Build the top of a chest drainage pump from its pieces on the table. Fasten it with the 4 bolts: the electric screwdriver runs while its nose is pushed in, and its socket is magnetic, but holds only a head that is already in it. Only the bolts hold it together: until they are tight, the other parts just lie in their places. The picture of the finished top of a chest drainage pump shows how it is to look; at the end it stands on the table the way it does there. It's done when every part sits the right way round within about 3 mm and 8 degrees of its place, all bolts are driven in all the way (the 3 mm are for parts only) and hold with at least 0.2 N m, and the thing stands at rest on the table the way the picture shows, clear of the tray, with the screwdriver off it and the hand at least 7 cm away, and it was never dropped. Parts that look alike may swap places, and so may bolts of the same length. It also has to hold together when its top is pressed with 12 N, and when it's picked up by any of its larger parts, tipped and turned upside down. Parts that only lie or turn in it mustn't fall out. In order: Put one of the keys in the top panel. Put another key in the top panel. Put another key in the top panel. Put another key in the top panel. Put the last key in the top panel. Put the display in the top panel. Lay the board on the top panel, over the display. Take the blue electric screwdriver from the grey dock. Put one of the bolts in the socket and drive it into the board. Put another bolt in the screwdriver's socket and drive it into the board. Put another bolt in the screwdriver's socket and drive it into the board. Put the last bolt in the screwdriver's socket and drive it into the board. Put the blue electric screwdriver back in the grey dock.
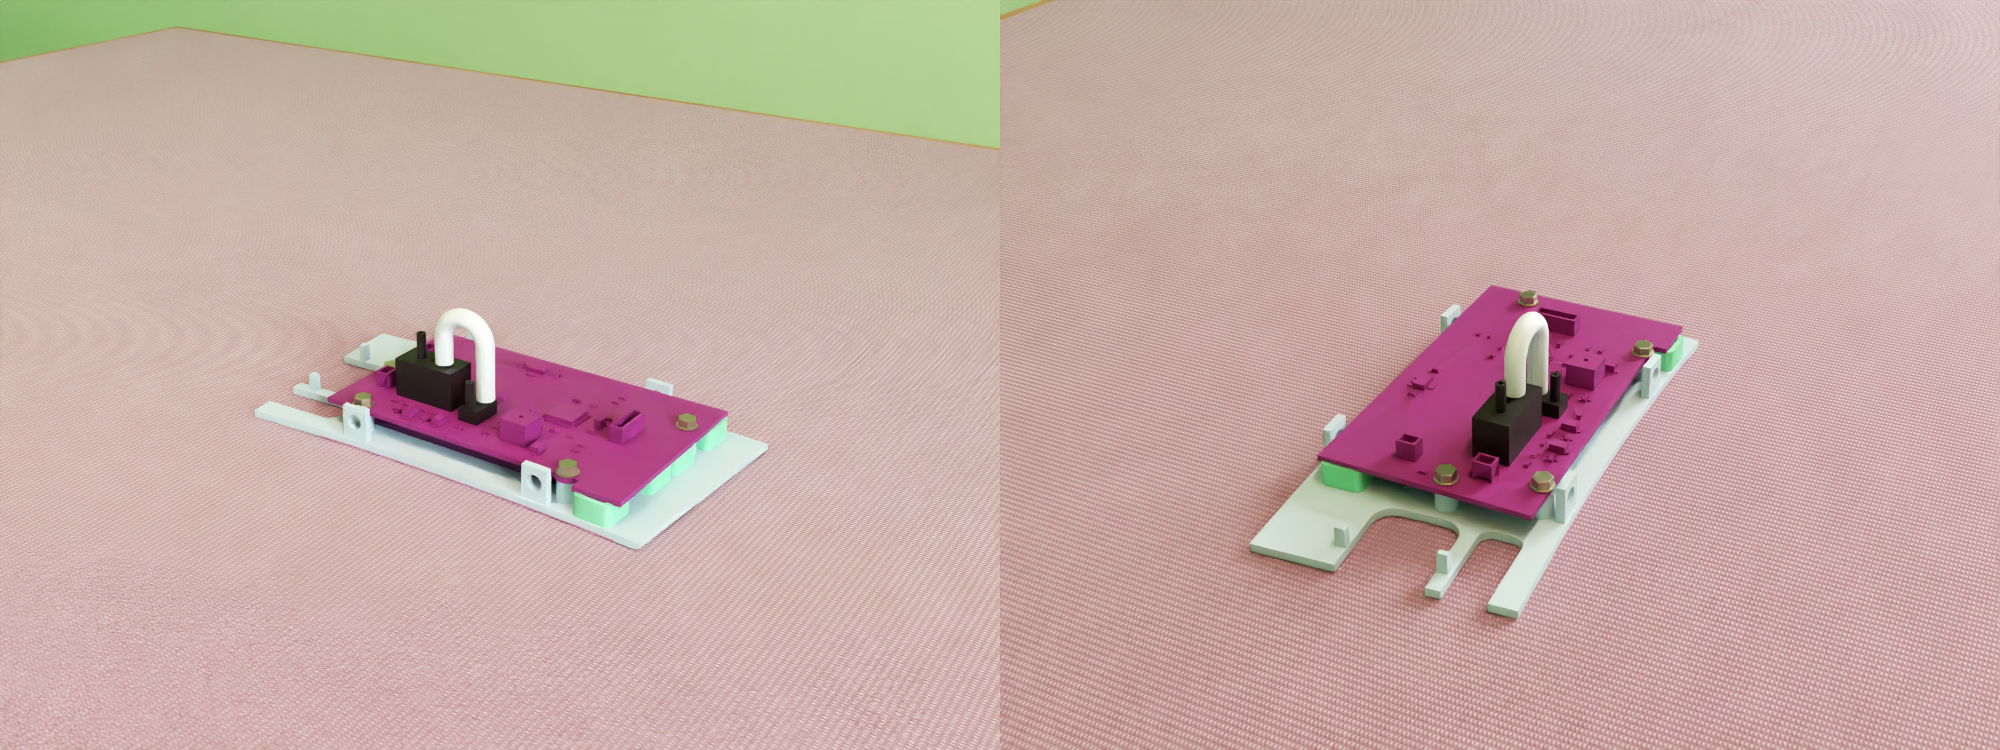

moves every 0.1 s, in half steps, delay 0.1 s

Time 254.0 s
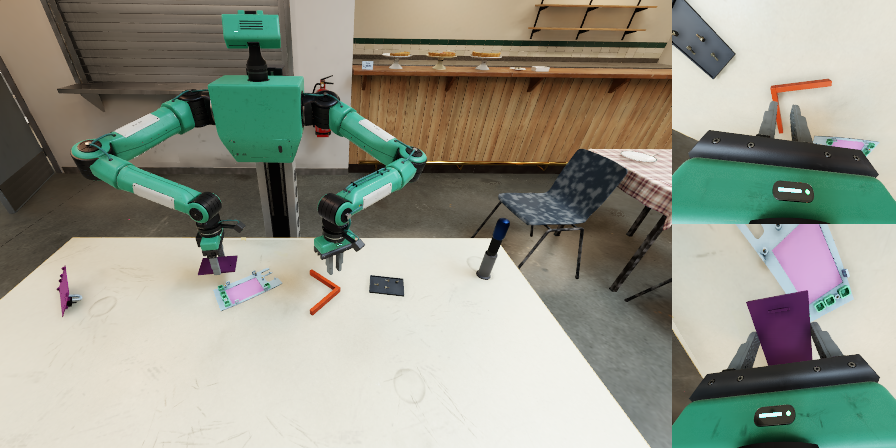C534 R410669437499600501519501402075e323591468 L502660422500600501415500448020e563602492

R561492471500462498500
R559496473500464498500
R554502476500468500500
R548508479498472500500
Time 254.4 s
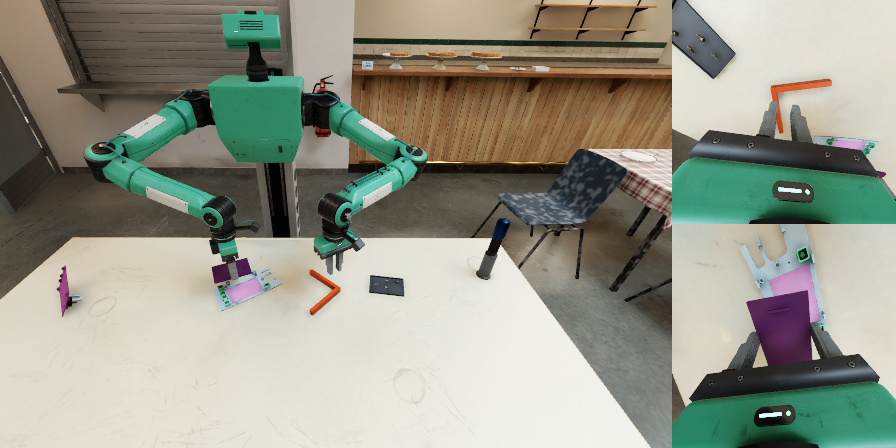C534 R422669431499600501544501410075e336590463 L502660422500600500415500448020e563601492

R534520484498478500500
R521532492500484500500
R510542497
R504542500
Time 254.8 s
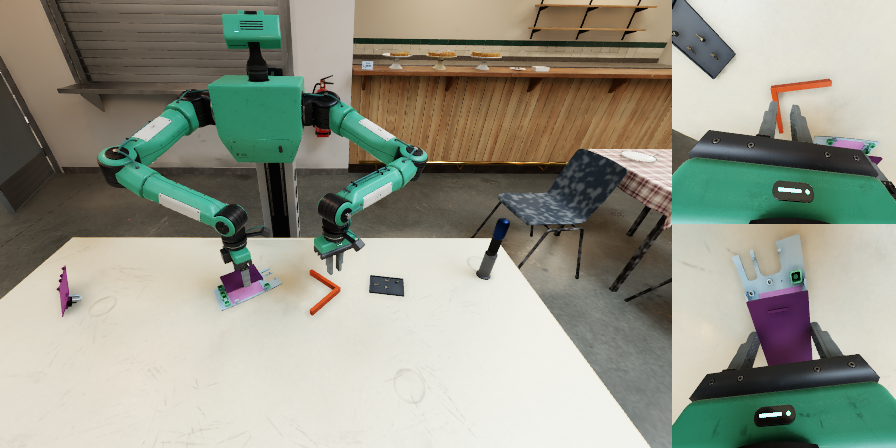C534 R429674428499600501557502418075e345593461 L502660422500600500415500448020e563601492

R500534500498500498500
R498522500
R498508502
hold
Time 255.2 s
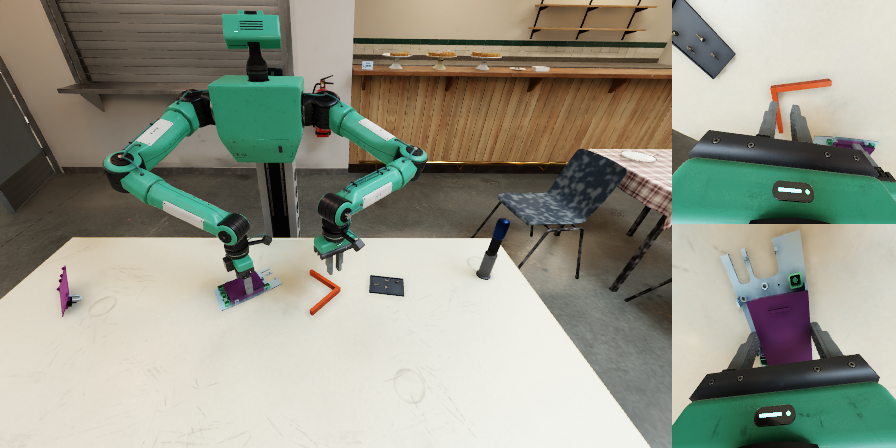C534 R430681427499600500557501418075e347597461 L501660422500600500415500448020e563601492

hold
hold
R498498502
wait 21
R498500504502500500500
R499502506502500498500
R499506506504500496500
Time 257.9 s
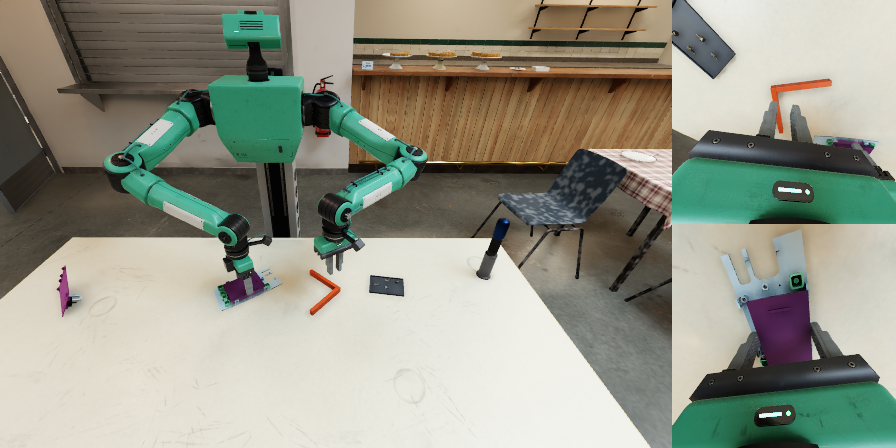C534 R430681428500600501557501418075e347598461 L502660422500600500415500448020e563601492

R498508504506500495500
R498506504508500495500
R498504502508500495500
R498504502506500499500
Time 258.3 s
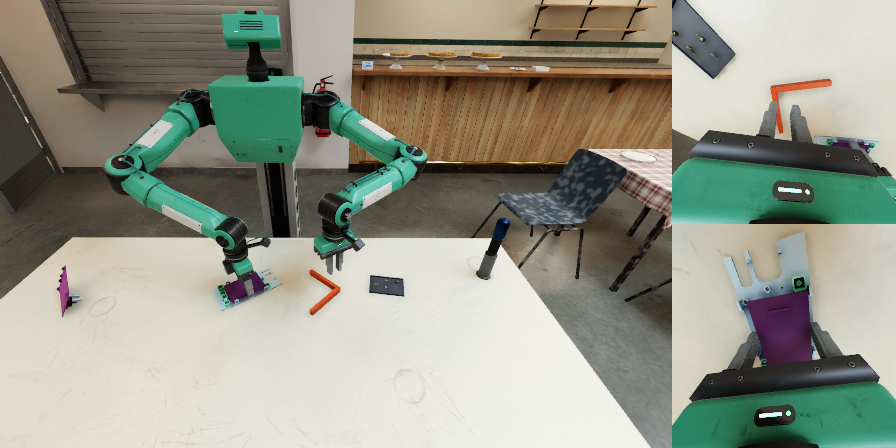C534 R430683429503600506557503418075e347600462 L502660422500600500415500448020e563601492

R496506502
R496506502500500504500
R496504502498500504500
R498502502498500504500
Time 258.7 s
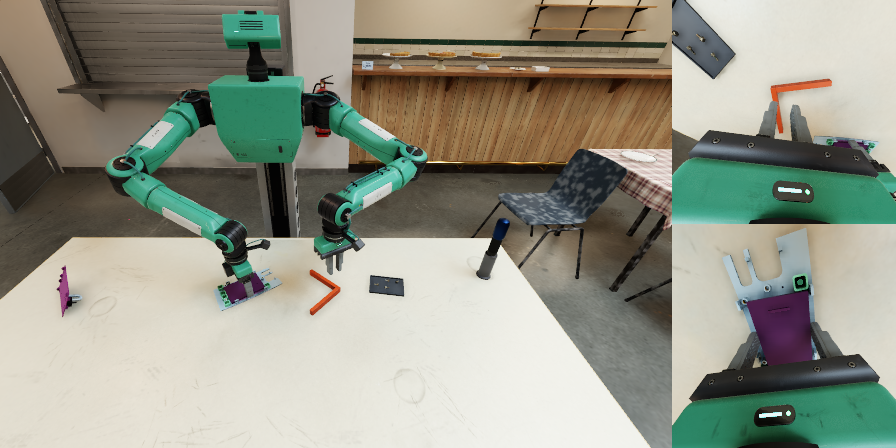C534 R429685429501600507557505418075e347601462 L502660422500600500415500448020e563601492

hold
R498500498
R498500496
R498502498498500500500
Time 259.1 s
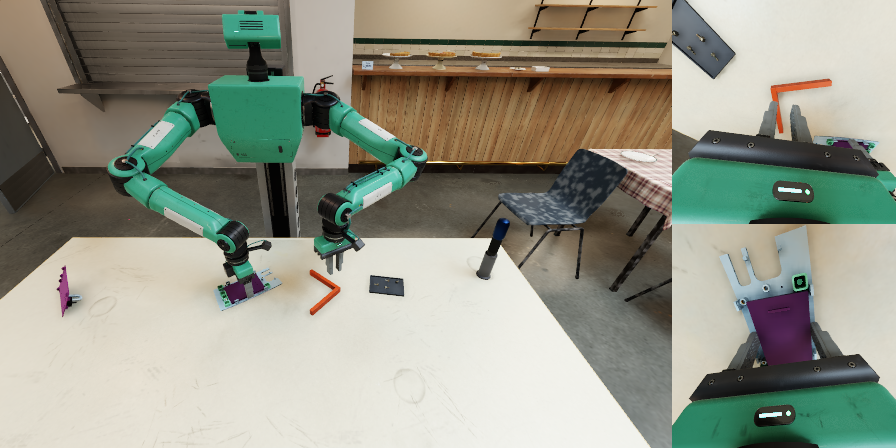C534 R429685428500600507557506418075e348601462 L502660422500600500415500448020e563601492

R496502498494500501500
R496504500494500501500
R496502502494500501500
R498502502494498501500
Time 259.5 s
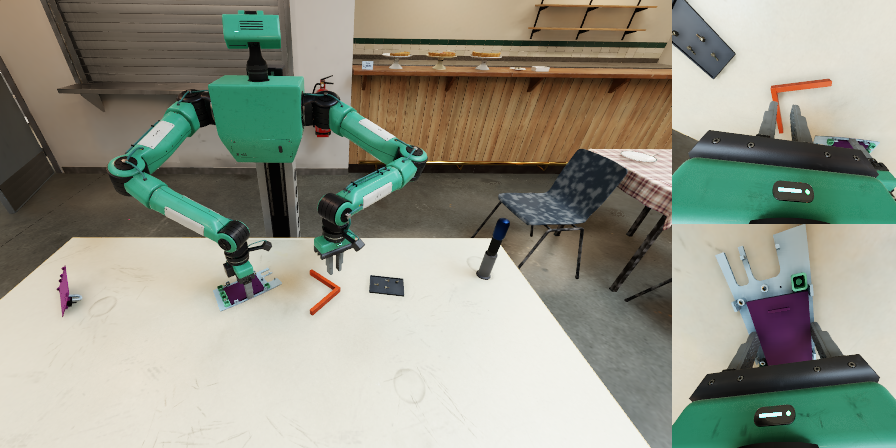C534 R429686428499600503557503418075e348600462 L502660422500600500415500448020e563601492

R496500502
R496500502498500500500
hold
hold
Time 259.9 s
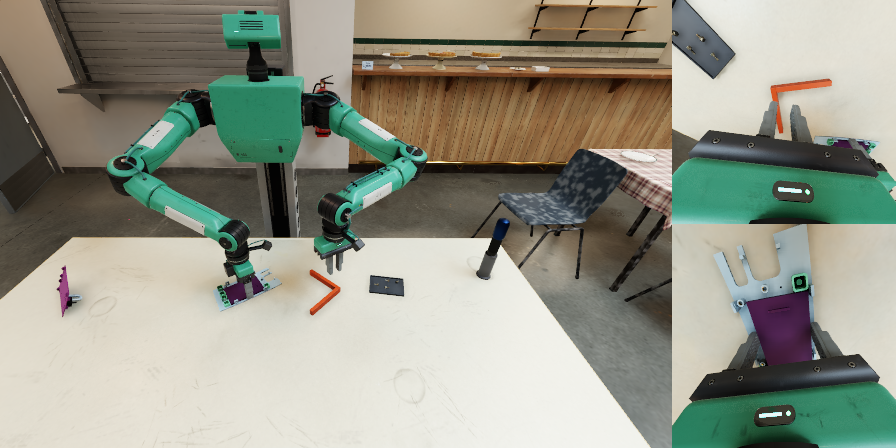C534 R429686428499600501557501418075e348600462 L501660422500600500415500448020e563601492

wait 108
R498500502500500502514
R498500502500500502507
hold
L498498502
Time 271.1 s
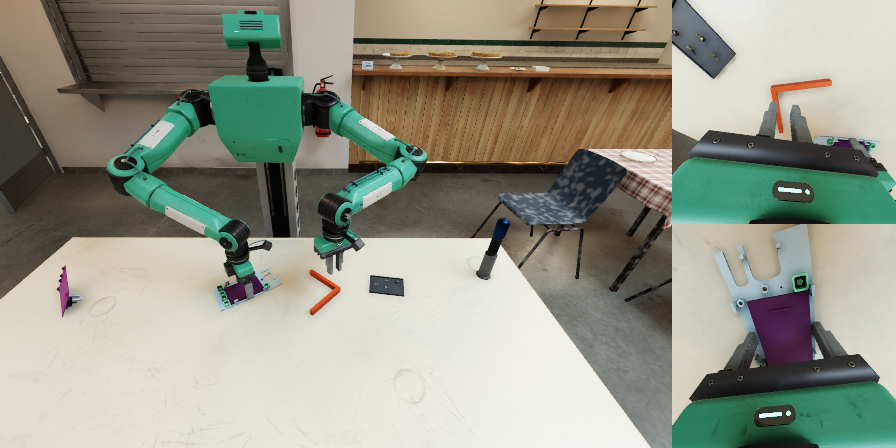C534 R429686428499600501557501418082e348600462 L501660422500600500415500448020e563601492

R498498502
R498494500
R500488500
R500474500
R500460502
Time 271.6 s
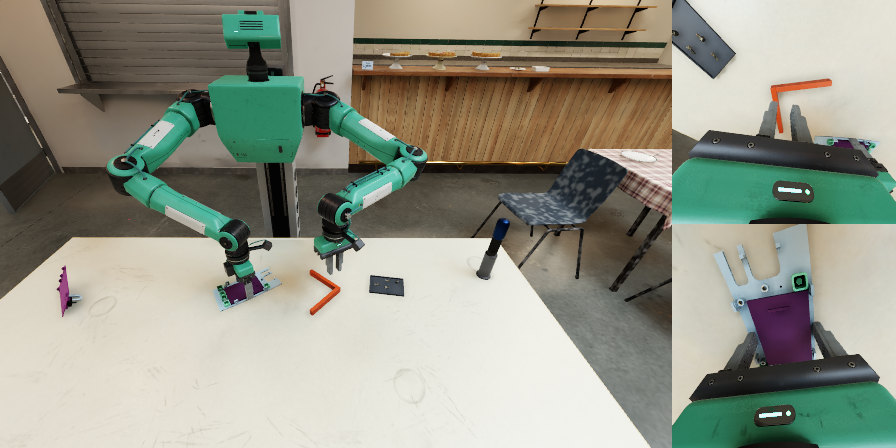C534 R429685428498600501557502418082e348600461 L501660422500600500415500448020e563601492

R496442502
R488430503498502500496
R474428501498506500500
R456436501496512500486
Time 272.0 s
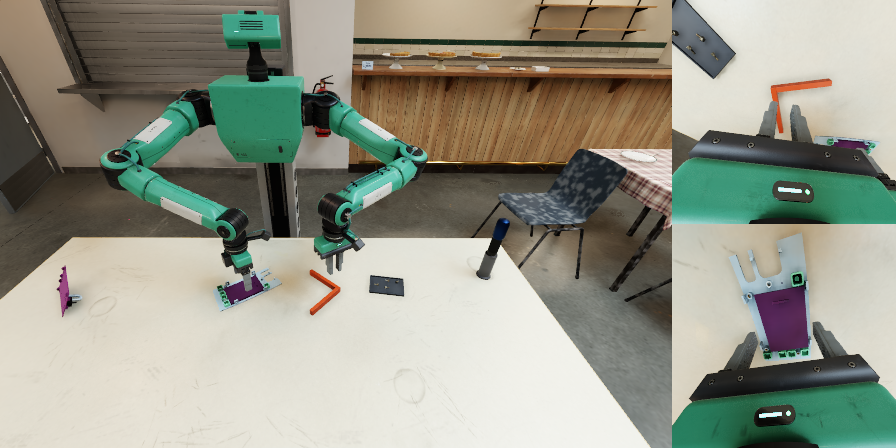C534 R428675428498600500557501418079e345594461 L502660422500600500415500448020e563601492

R432454502492520503500
R412472502490526503487
R399484499490528503500
R393488498488530503486
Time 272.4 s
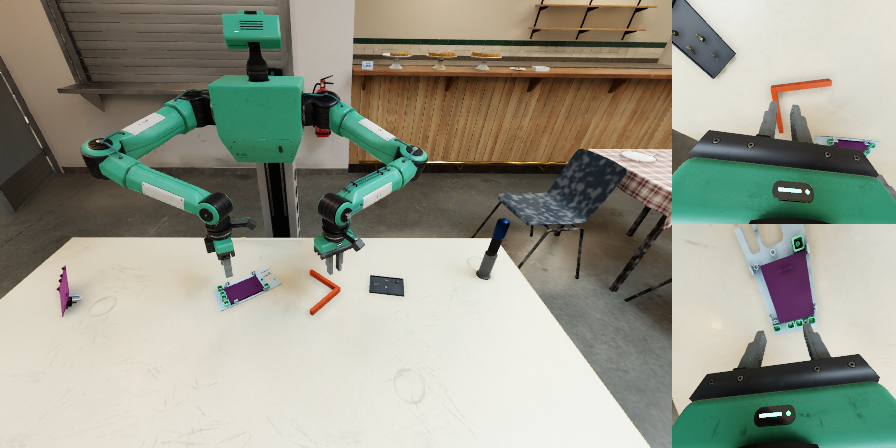C534 R416665428497600495546497411052e333587463 L501660422500600500415500448020e563601492

R389488496488530503500e418482537
R391488498488530501488
R391486498486530502500
R389484496486530502500
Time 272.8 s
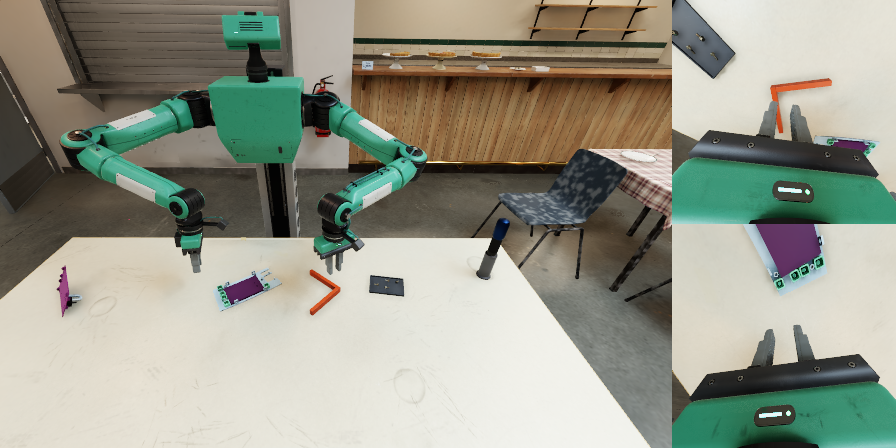C534 R393662427494599488526490404026e315584472 L501660422500600500415500448020e563601492

R389486494486530500500
R387486495486530500500e430488558
R389488494486530500500 Le496498498
R395488494486530500500e442494559
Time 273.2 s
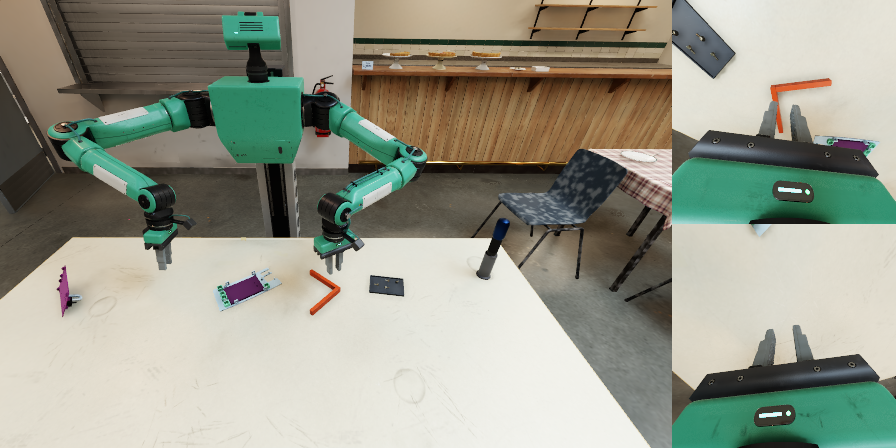C534 R370660426490597480504480402026e298581484 L501660422500600500415500448020e563602492

R395488494486530498500 Le496492498
R393494498486530498500e449506566
R392490492483530496500 Le496492498
R391502496483530496500e457508565
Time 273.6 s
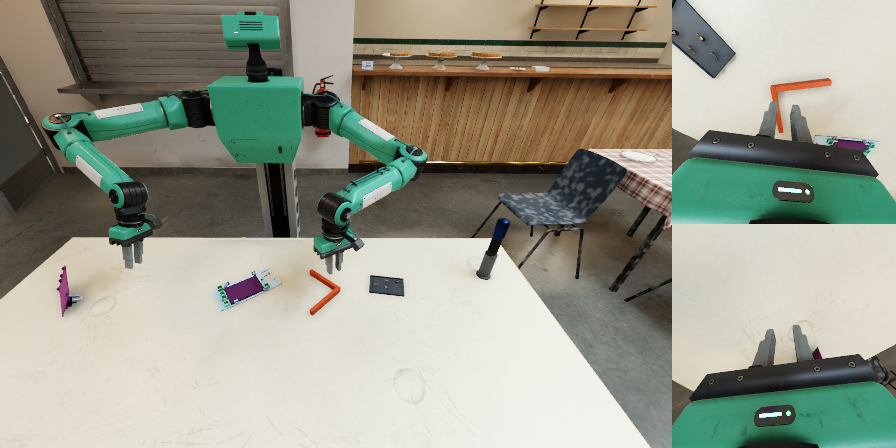C534 R348657424486595472483470406026e286579498 L501659422500600500415500447020e563600492

R395498496483528496500
R393490498483528496500
R390492502483528494500
R389486498483528494500
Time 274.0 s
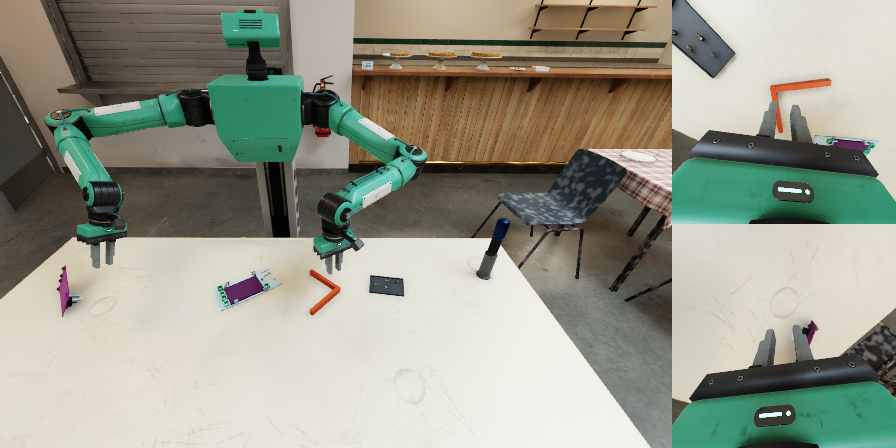C534 R325657423483592465463461416026e277580512 L501660422500600501415500447020e563601492

R389488500483528494500
R391490498483528492500
R399492497483524492500
R413496496485522494500
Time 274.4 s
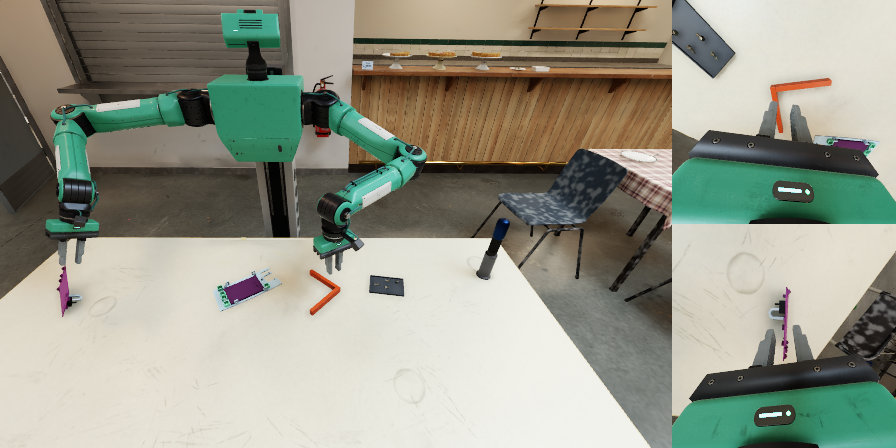C534 R302655423480588457445454431026e272580526 L501660422500600500415500448020e563601492

R429502498487518495500
R454506499490512497500
R474508503494506499500
R490506503498504498500
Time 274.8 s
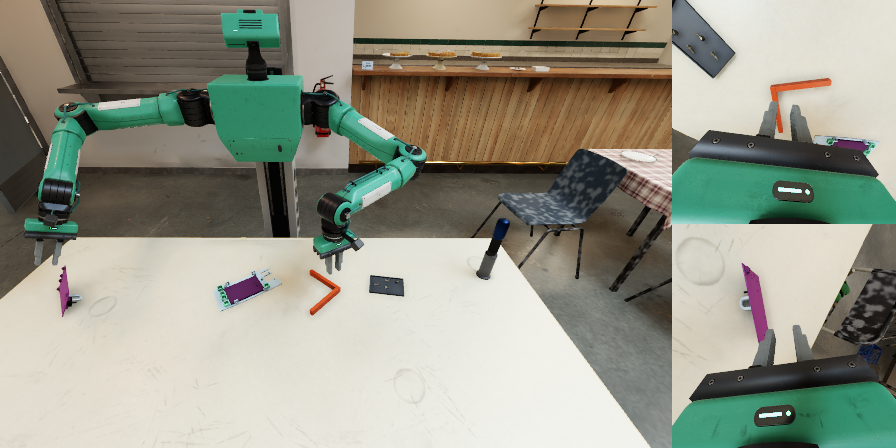C534 R286656422478585452435451443026e270580532 L501660422500600500415500448020e563601492

hold
hold
hold
R502498504
hold
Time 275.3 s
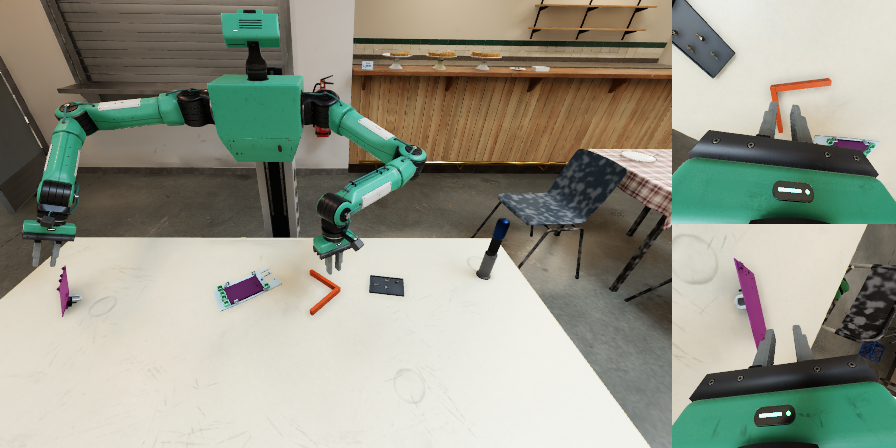C534 R285657422478585452433451444026e270580533 L501660422500600500415500448020e563601492

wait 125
R502498502
R507502505
R513510509
R520518514500500502500
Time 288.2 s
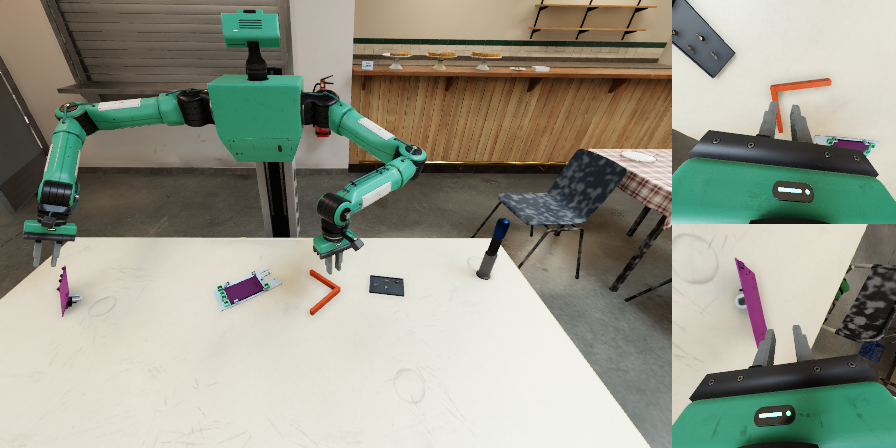C534 R285657422478585452433451444026e270580533 L501660422500600500415500448020e563601492

R526524519
R529526521
R528526517498500502500
R521528512e504504481
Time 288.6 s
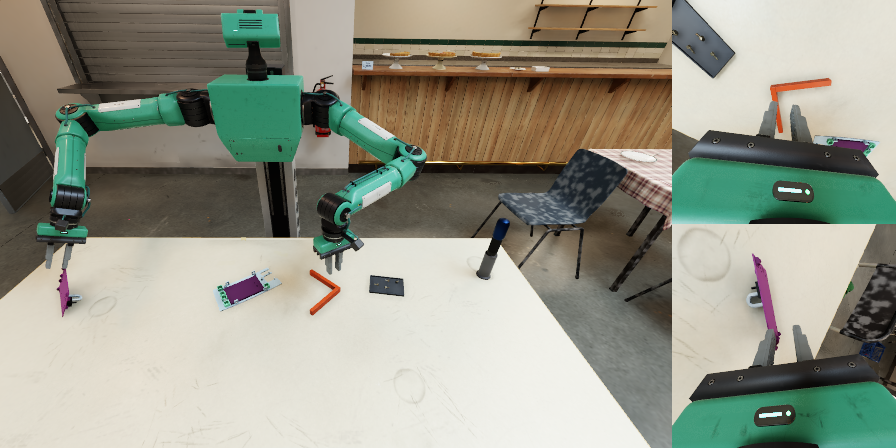C534 R290662425477585452434450444026e270581533 L501660422500600500415500448020e563601492

R513528505
R502524496
R499522492
R497518492
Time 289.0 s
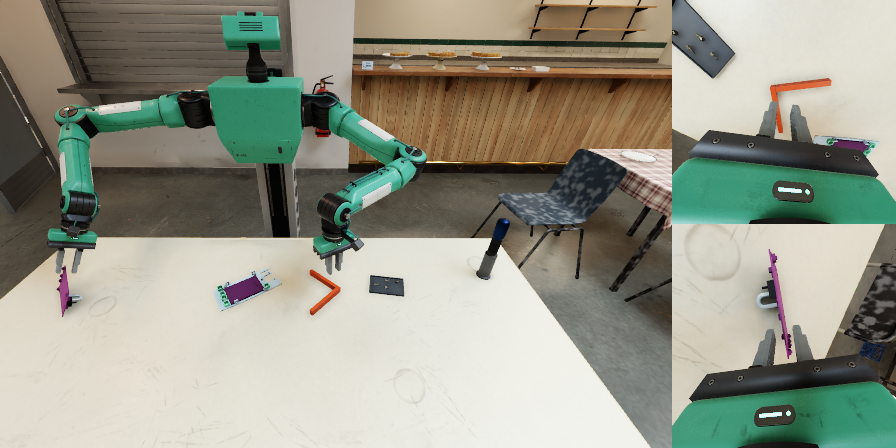C534 R293668426476584452434449445026e271582530 L501660422500600500415500448020e563601492

R495512494
R498506496
R500502498
hold
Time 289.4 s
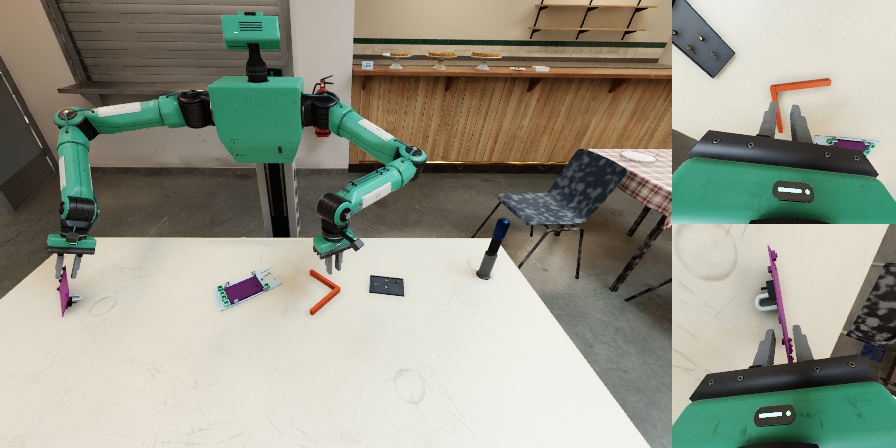C534 R292672424476584452434449444026e271583528 L501660422500600500415500448020e563601492

hold
R502498502500500500474
hold
hold
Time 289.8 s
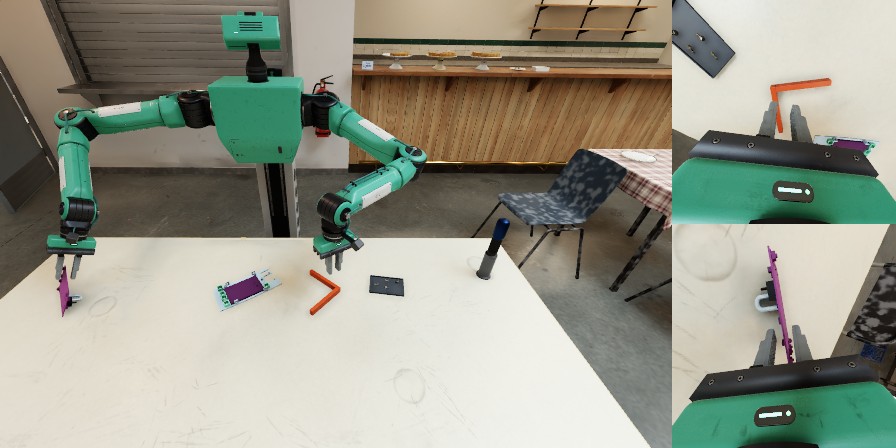C534 R292672424476584452434449444014e272583527 L501660422500600500415500448020e563601492

hold
hold
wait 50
R500490502
R500480502
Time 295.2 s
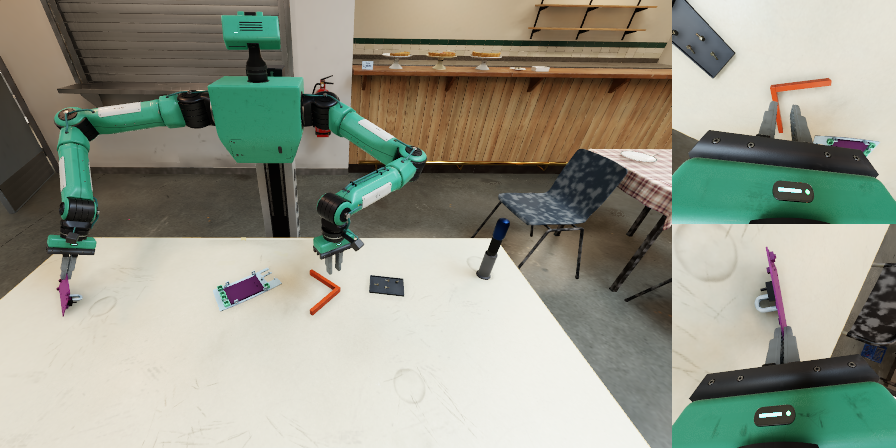C534 R292672424476584452434450445002e272583527 L501660422500600500415500448020e563601492

R504464502
R513448505502500498500
R527438509507502493500
R546438511513502488500 L502496502
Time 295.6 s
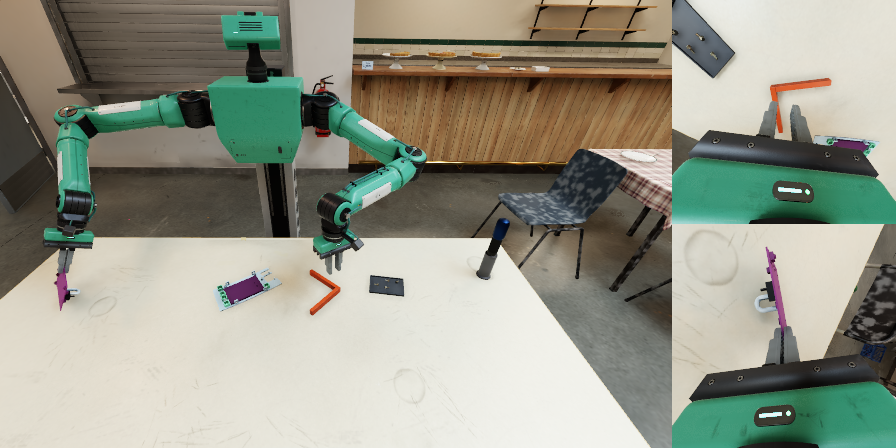C534 R293664425477585453433451444002e271582529 L501660422500600500415500448020e563601492

R568446511518502484500 L494490505498498502505
R584460513524502479500 L483480510496496504500
R596470515528502477500 L464468516495494509530
R597474517530502477500e518490446 L444456524493492513500
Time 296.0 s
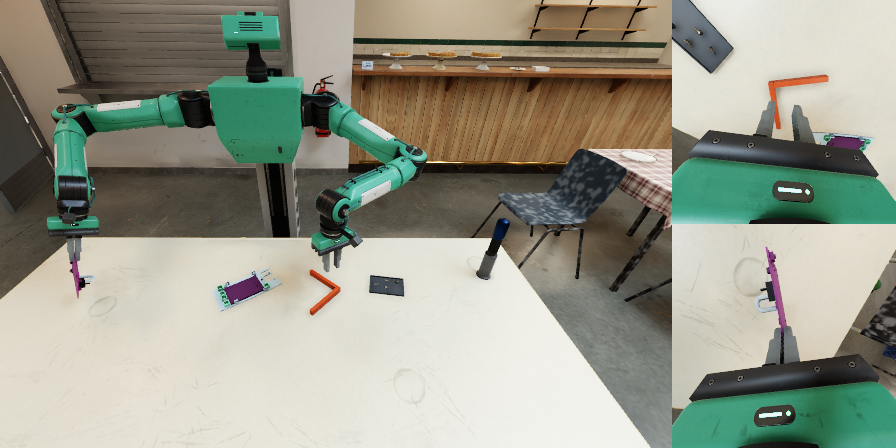C534 R308655427488593466427468439002e271580527 L499657424498600499416498446035e563601492

R597474519530502477500 L429450530494490517539
R599472521530502477500 L419450533492488521500e496496496
R601472523530502477500 L415452536493486523526
R601470523530502477500 L415456536493486523500
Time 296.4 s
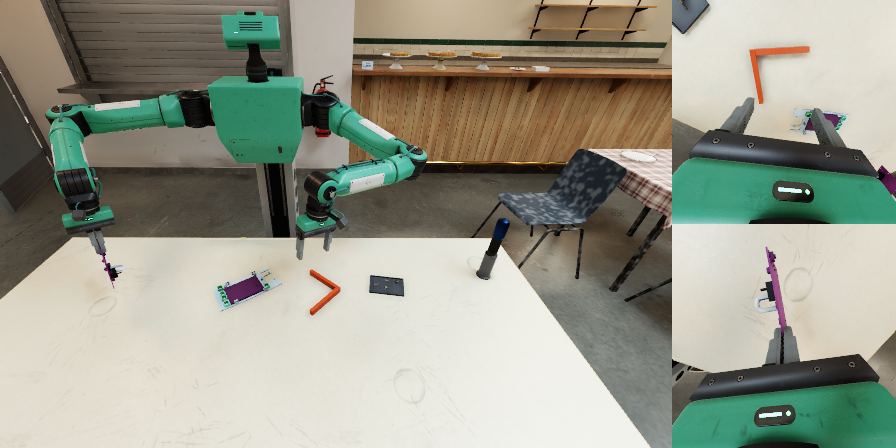C534 R328649431504599486423494436002e275578517 L483647429486599493422484440095e563601492

R601472525530504477500 L413458534495488523500
R601470525530504477500 L411452532495488523500
R601470525532502476500 L409448532495488523500
R601470521530502477500 L411446534495488523500
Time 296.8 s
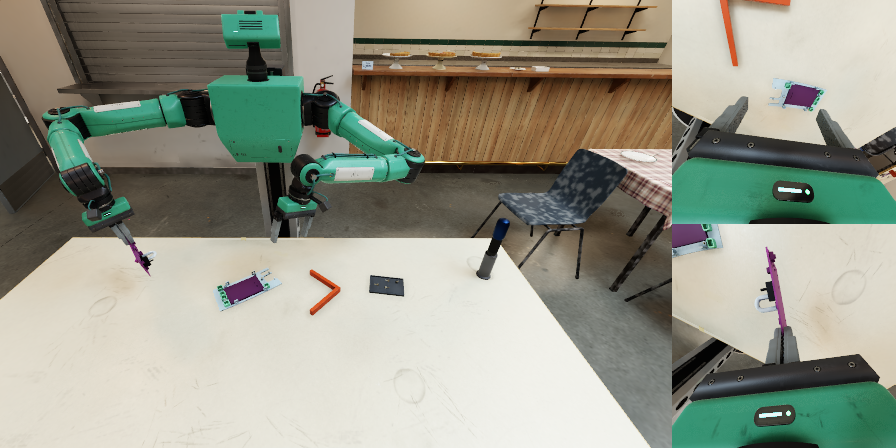C534 R349644435520598508423521440002e281578506 L465638436471595486431470434102e561602490

R601470519530502477500 L413446536495488525500
R599472519530504477500 L415448536495488525500
R597472521532502478500 L417450533495488525500
R597470521532502478500e545510449 L413448534497488525500
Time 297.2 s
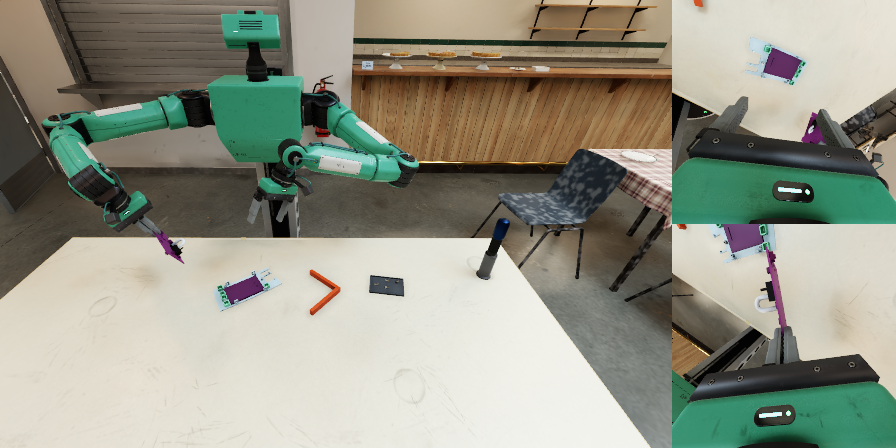C534 R369638439536589528427546449002e288580496 L447627443457588480444456430102e555604486

R595468520530502479500 L417452531496488523500
R601466519530502479500 L419456529496490523500
R597470517530502479500 L428472524498492518500
R584472515526502481500 L439492515500494514500
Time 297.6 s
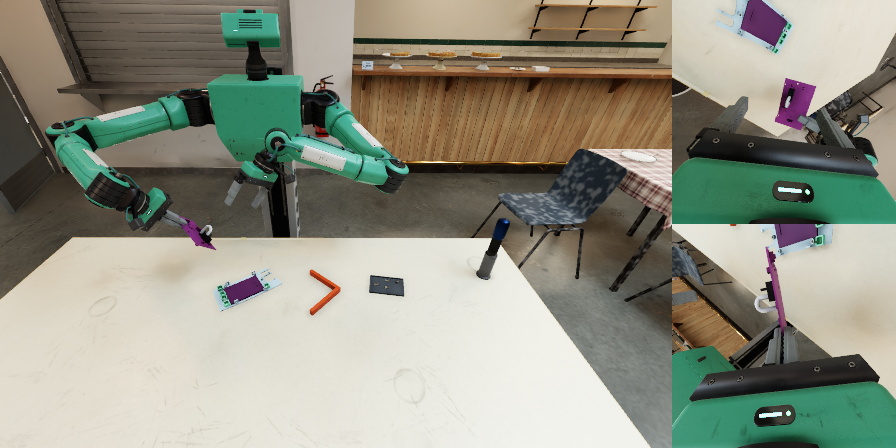C534 R390632443549574546436566462002e297582486 L429618449446580474457447427102e546606480

R564478513521502486500 L450514506499498508500
R541484507513502490500 L461532494498500504500
R525490505508500495500 L468538487
R510496503504500498500 L473536489
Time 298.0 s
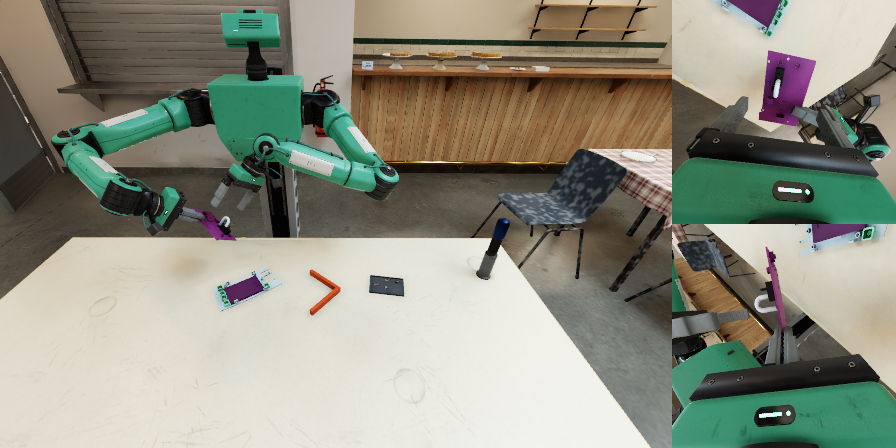C534 R401628445556563555442576472002e304586480 L420622449442577472462445426102e538611477

L477528493
L484520498
L490512499
hold
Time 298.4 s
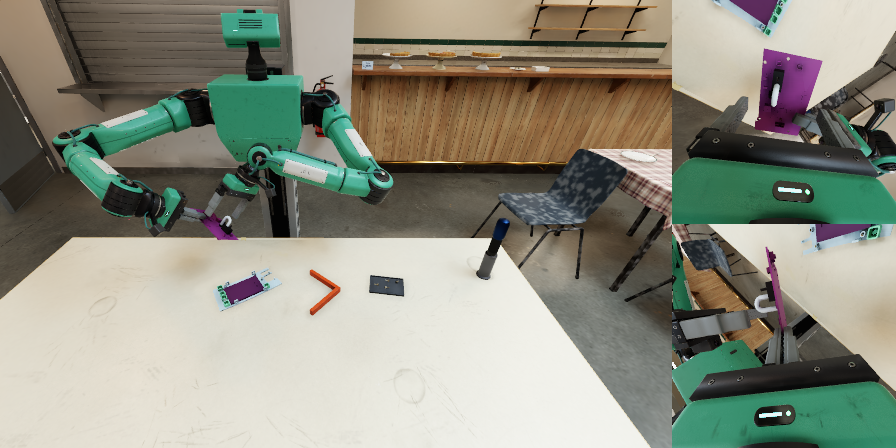C534 R402628445556562555442577473002e305587479 L415628447442577472461445426102e534614476

hold
hold
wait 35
L498502500
L496508498
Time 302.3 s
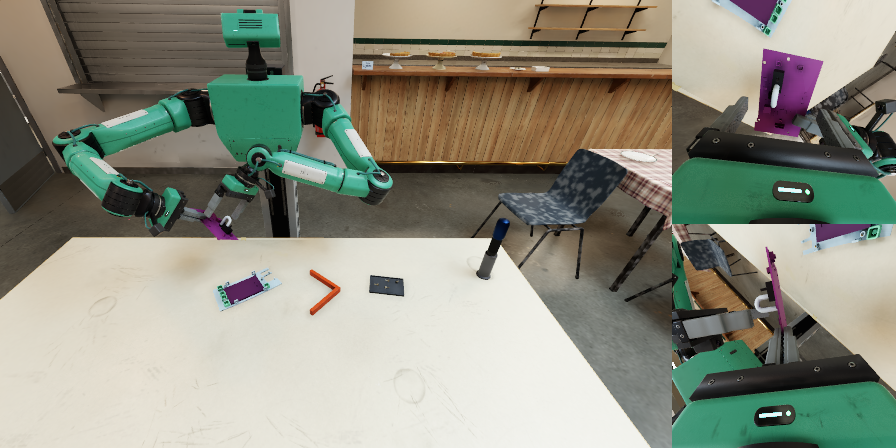C534 R402628445556562555442577473002e305587479 L415628447442577472462444426102e533615476

L489516495498500500500
L483522494
L481522494498498500500
L483518496
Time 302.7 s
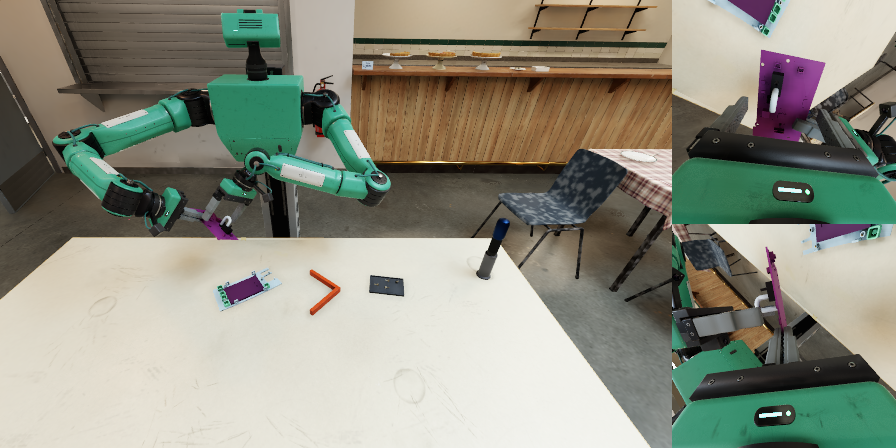C534 R402628445556562555442577473002e305587479 L412631445442577472462444427102e532616476

L490512499
L496508498
hold
L500500502
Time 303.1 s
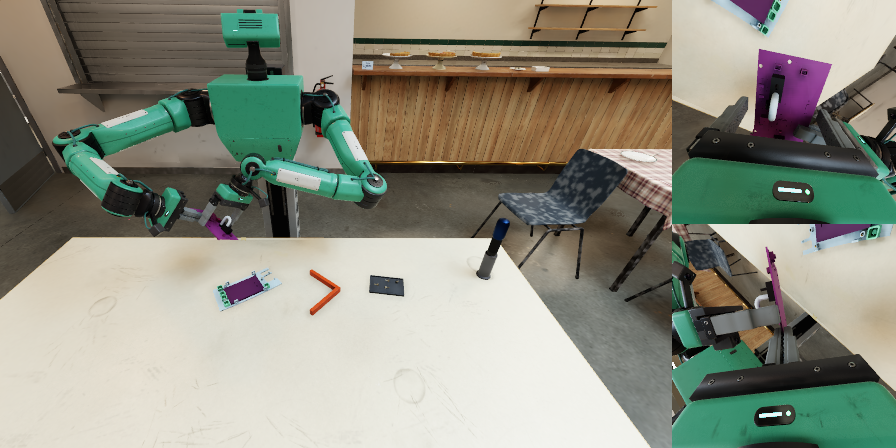C534 R402628445556562555442577473002e305587479 L410634444442576471462444427102e529618476

L500498502498500500460
L500498502500500500460
L502498502500500500460
L502498504500500500490
